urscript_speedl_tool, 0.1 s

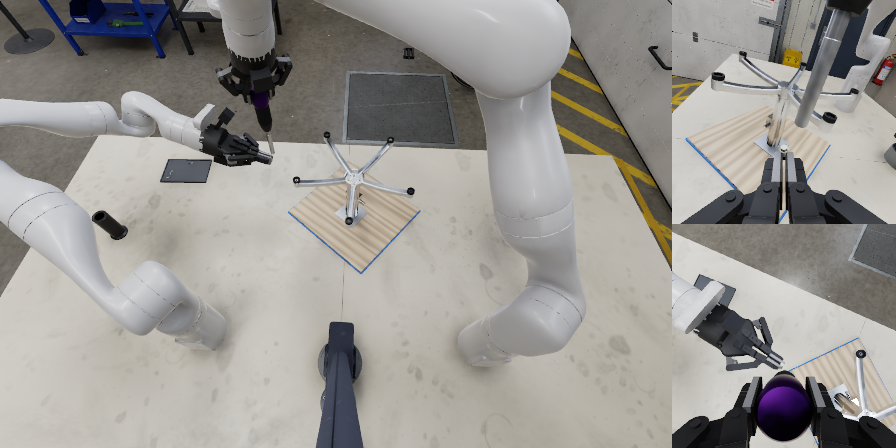R -155 407 547, -15 92 35, 93 1 38, 36. L -189 609 558, 94 27 -19, -13 -24 -96, 2. Camera 1570, 0 86 51, 100 0 0

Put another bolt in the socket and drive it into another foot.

speedl(in_tool([0.000, 0.000, 0.000, 0.00, 0.00, 0.00]), a=5) # right
rq_move(175) # right
speedl(in_tool([0.007, 0.011, -0.004, -0.08, 0.14, 0.66]), a=5) # left
rq_move(255) # left
